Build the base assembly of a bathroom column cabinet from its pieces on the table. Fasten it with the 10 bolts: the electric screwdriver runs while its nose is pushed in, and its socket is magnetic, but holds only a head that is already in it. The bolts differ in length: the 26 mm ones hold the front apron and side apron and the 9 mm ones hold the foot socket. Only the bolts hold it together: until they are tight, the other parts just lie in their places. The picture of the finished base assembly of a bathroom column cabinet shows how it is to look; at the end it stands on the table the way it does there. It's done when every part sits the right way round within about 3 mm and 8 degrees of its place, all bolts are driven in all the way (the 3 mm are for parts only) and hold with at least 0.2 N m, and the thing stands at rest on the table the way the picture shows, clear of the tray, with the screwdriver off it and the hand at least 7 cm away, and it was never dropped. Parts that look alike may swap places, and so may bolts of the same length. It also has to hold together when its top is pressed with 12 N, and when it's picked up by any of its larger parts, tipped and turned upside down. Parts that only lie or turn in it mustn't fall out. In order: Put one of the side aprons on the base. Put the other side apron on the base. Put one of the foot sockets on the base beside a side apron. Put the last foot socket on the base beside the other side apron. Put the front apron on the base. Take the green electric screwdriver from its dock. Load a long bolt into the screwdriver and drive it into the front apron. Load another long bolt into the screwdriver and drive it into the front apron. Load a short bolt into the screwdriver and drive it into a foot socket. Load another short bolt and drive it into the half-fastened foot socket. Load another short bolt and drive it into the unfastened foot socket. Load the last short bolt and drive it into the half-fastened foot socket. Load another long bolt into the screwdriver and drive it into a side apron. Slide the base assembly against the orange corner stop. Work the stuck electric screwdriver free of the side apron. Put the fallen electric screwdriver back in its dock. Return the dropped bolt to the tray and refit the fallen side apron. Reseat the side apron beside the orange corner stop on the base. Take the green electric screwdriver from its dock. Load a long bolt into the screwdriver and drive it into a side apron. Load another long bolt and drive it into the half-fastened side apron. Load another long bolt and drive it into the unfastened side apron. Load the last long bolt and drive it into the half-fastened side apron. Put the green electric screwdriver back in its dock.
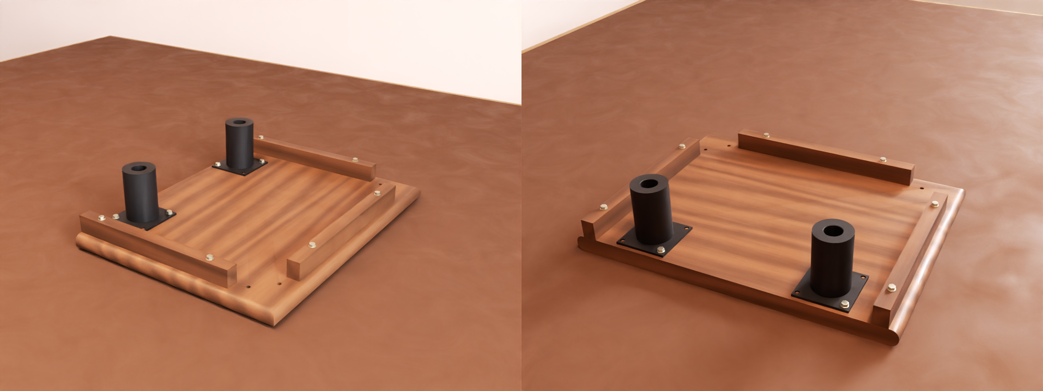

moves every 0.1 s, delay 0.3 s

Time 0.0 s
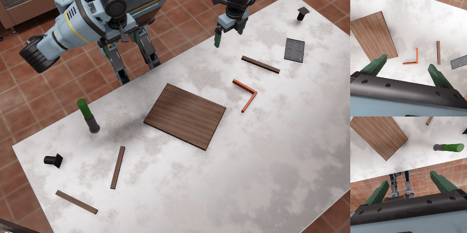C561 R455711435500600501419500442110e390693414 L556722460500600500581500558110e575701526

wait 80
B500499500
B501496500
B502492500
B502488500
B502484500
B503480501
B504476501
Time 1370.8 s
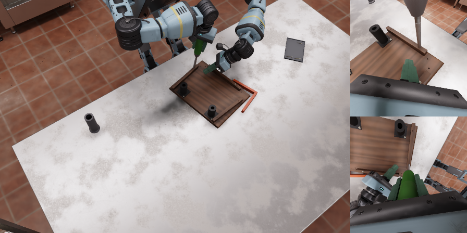C561 R529756477493600503407493536033e461702447 L539791472425565489513532594000e600740550

hold
R502502498
hold
R502500498
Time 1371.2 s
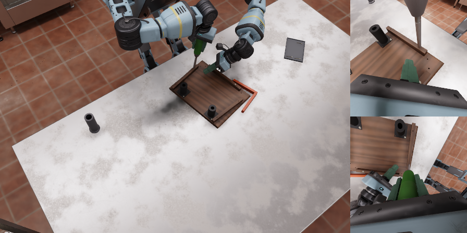C561 R529756477494600503407493536032e461702447 L539791472425565489513532594000e600740550

hold
hold
hold
hold
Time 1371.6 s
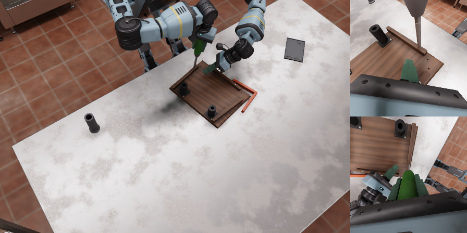C561 R529756477493600503407493536033e461702447 L539791472425565489513532594000e600740550

hold
hold
hold
hold
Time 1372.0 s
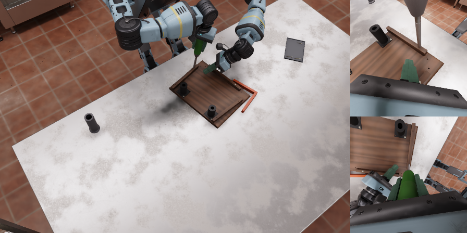C561 R529756477493600503407492536033e461702447 L539791472425565489513532594000e600740550

R501502499
R501501498
hold
hold
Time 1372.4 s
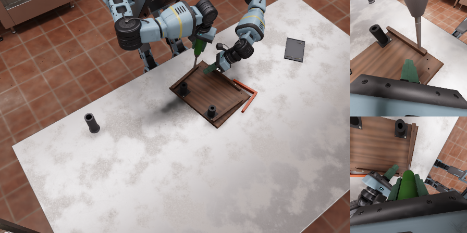C561 R529756477493600503407493536033e461702447 L539791472425565489513532594000e600740550

hold
R502500498
hold
hold
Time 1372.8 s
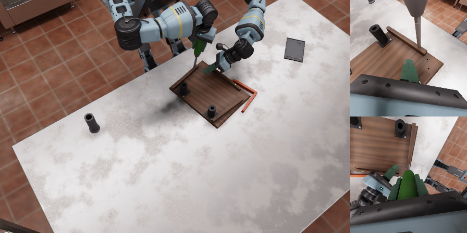C561 R529756477494600503407493536033e461702447 L539791472425565489513532594000e600740550

hold
hold
R502501498
R501501498
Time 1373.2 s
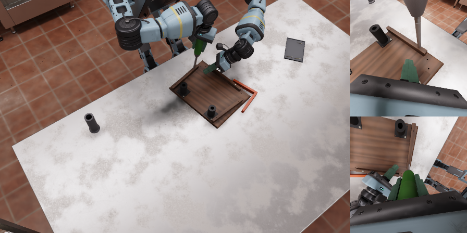C561 R529756477494600503407493536033e461702447 L539791472425565489513532594000e600740550

hold
hold
R502500498
hold
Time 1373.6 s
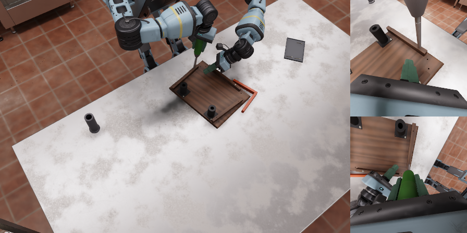C561 R529756477494600503407493536033e461702447 L539791472425565489513532594000e600740550

hold
hold
hold
hold
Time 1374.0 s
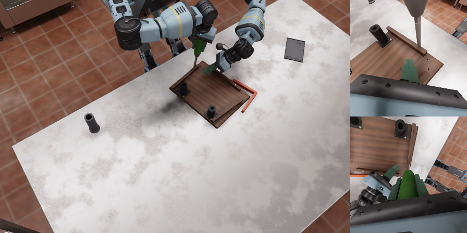C561 R529756477494600502407494536033e461702447 L539791472425565489513532594000e600740550

hold
hold
hold
hold
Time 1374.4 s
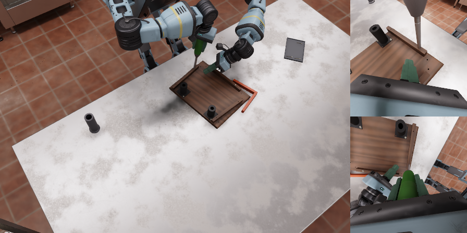C561 R529756477493600503407492536033e461702447 L539791472425565489513532594000e600740550

hold
hold
hold
hold
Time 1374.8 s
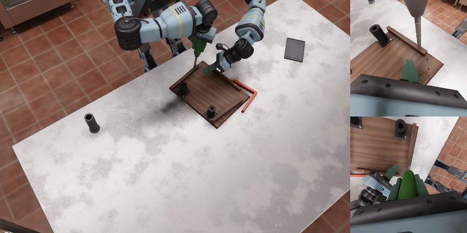C561 R529756477494600503407493536033e461702447 L539791472425565489513532594000e600740550

hold
hold
hold
hold
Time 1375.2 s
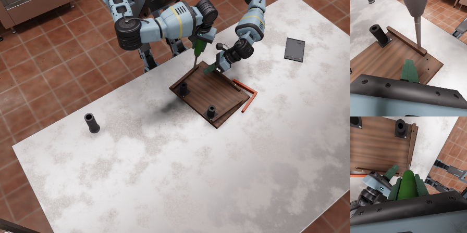C561 R529756477493600503407493536033e461702447 L539791472425565489513532594000e600740550

hold
hold
hold
hold
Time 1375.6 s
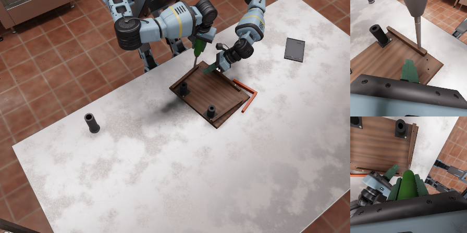C561 R529756477494600502407494536033e461702447 L539791472425565489513532594000e600740550

hold
hold
hold
hold
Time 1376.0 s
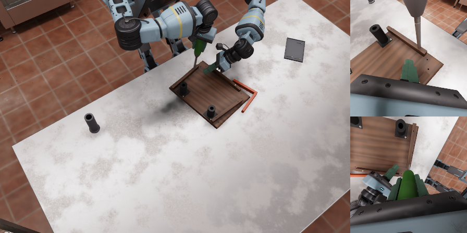C561 R529756477494600503407493536033e461702447 L539791472425565489513532594000e600740550

hold
hold
hold
hold
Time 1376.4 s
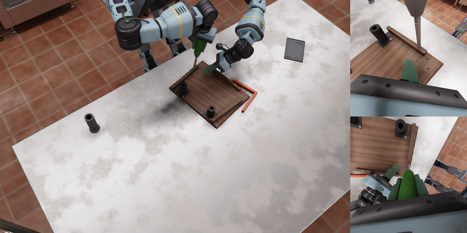C561 R529756477494600503407493536033e461702447 L539791472425565489513532594000e600740550

hold
hold
hold
hold
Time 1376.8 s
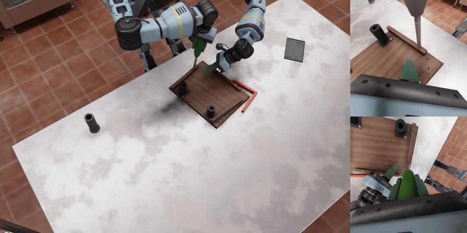C561 R529756477493600503407492536033e461702447 L539791472425565489513532594000e600740550

hold
hold
hold
hold
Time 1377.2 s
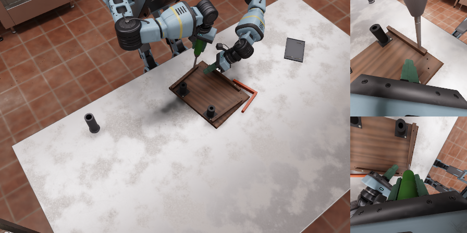C561 R529756477493600503407493536033e461702447 L539791472425565489513532594000e600740550

hold
hold
R501501498
R501501498
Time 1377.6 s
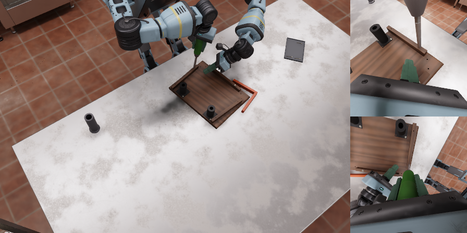C561 R529756477493600503407492536033e461702447 L539791472425565489513532594000e600740550

hold
hold
R502500498
hold
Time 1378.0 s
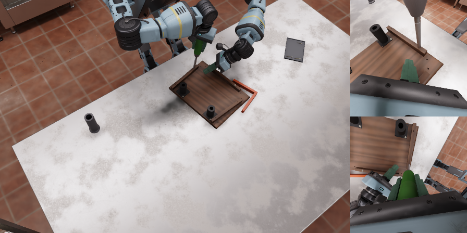C561 R529756477493600503407493536033e461702447 L539791472425565489513532594000e600740550

hold
hold
hold
hold
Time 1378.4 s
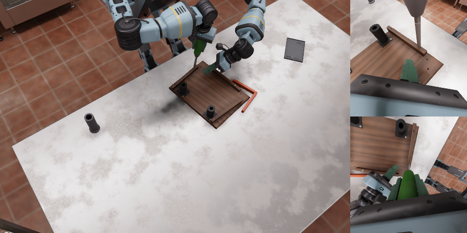C561 R529756477493600503407493536033e461702447 L539791472425565489513532594000e600740550

hold
hold
hold
R501501499
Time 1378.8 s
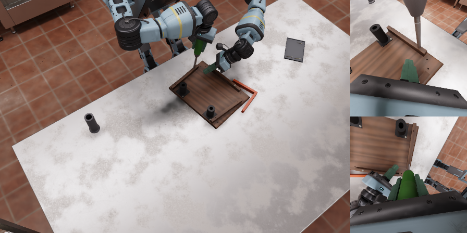C561 R529756477493600503407492536033e461702447 L539791472425565489513532594000e600740550

R501500499
hold
hold
hold
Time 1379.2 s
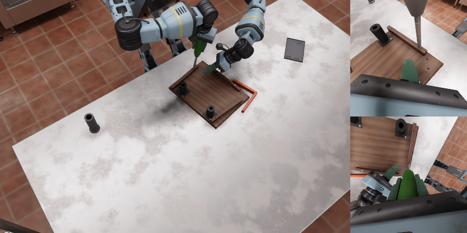C561 R529756477493600503407493536033e461702447 L539791472425565489513532594000e600740550

hold
hold
hold
hold
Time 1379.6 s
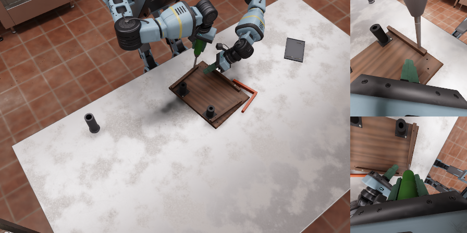C561 R529756477493600504407492536033e461702447 L539791472425565489513532594000e600740550

hold
R502502498
R501501498
hold
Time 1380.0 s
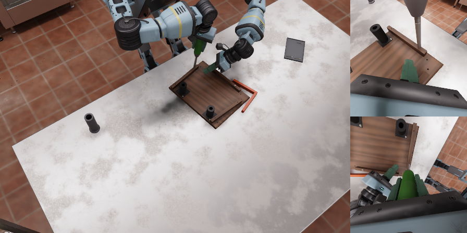C561 R529756477494600503407493536033e461702447 L539791472425565489513532594000e600740550

hold
hold
hold
hold
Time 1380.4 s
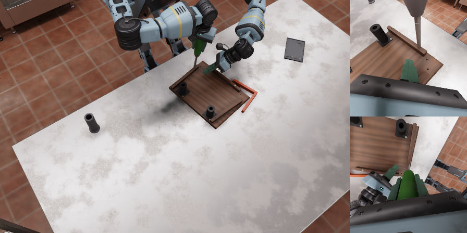C561 R529756477494600503407493536033e461702447 L539791472425565489513532594000e600740550

hold
hold
hold
hold
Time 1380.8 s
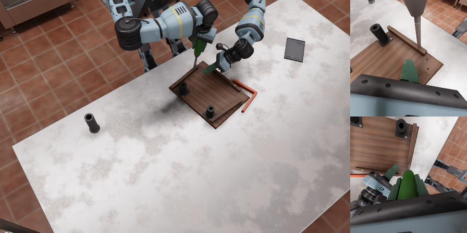C561 R529756477493600503407492536032e461702447 L539791472425565489513532594000e600740550

hold
hold
hold
hold
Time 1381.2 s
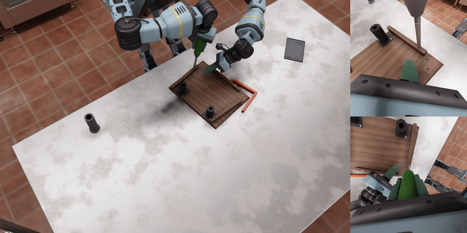C561 R529756477494600502407493536033e461702447 L539791472425565489513532594000e600740550

hold
hold
hold
hold
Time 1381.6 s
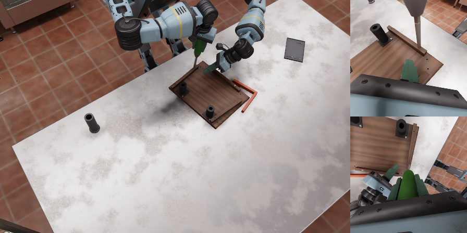C561 R529756477494600503407493536033e461702447 L539791472425565489513532594000e600740550

hold
R502500498
R502501498
R502501499
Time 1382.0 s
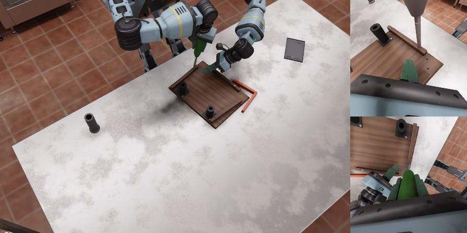C561 R529756477493600503407493536033e461702447 L539791472425565489513532594000e600740550

hold
hold
hold
L501502500
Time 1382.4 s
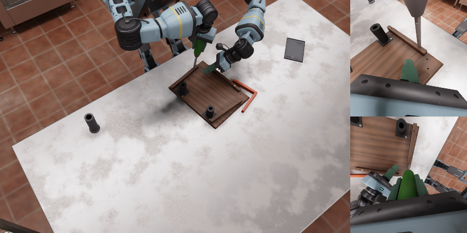C561 R529756477493600503407492536033e461702447 L539791472425565489513532594000e600740550

L501503500
L500503500
L499503499
L500503499
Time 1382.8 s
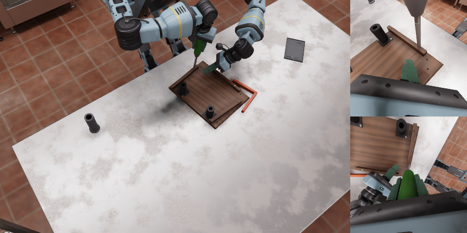C561 R529756477494600503407493536033e461702447 L539791472425565489513532594000e600740551

L500503500
L500503500
L501504499
L501504499
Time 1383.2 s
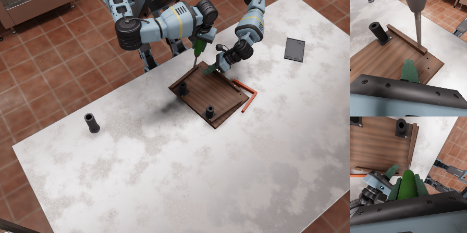C561 R529756477494600503407494536033e461702447 L539792471425565489513532594000e600741550

L500503500
L500503500
L501504500
hold
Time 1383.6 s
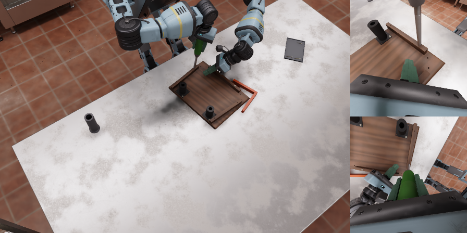C561 R529756477494600503407493536032e461702447 L539794471425565489513532594000e599742550

hold
hold
hold
hold
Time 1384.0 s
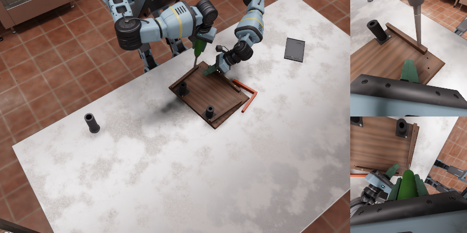C561 R529756477494600503407494536033e461702447 L539794472424565489513532594000e599742550

hold
R501501498
L503504499
R501502498 L503505499
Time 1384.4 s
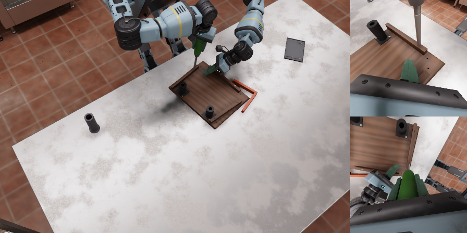C561 R529756477494600503407493536033e461702447 L538794472424564489513532594000e599742550

R501501499 L503507499
L503508499
R501501498 L503510499500499499500
hold
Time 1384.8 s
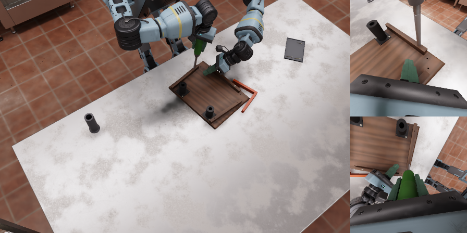C561 R529756477494600503407494536032e461702447 L538794472424564489513532594000e599742550

hold
hold
hold
R501502498
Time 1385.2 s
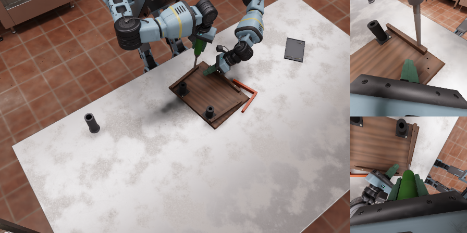C561 R529756477494600502407494536033e461702447 L539794472424563488512532594000e599743551

R501501498
hold
hold
R501502498
